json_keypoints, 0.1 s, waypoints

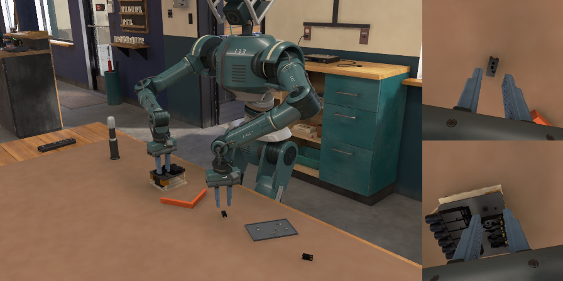R 417 -65 81, 0 0 -100, 100 0 0, 28. L 384 256 49, 0 0 -100, 88 -48 0, 27. Base. Camera 1211 1233 722, -59 -74 -33, -77 63 -3
{"right": {"points": [416.8, -64.1, 200.9, 392.9, -64.7, 80.9, 441.3, -64.4, 81.0]}, "left": {"points": [384.1, 256.5, 169.4, 404.5, 245.0, 49.3, 362.9, 267.7, 49.5]}, "base": [0.0, 0.0, 0.000]}

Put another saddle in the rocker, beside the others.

{"right": {"points": [414.8, -66.5, 197.9, 405.4, -66.9, 77.9, 425.4, -66.8, 78.0]}, "left": {"points": [384.0, 256.9, 170.3, 404.4, 245.5, 50.2, 362.8, 268.2, 50.4]}, "base": [-0.6, 0.1, 0.000]}
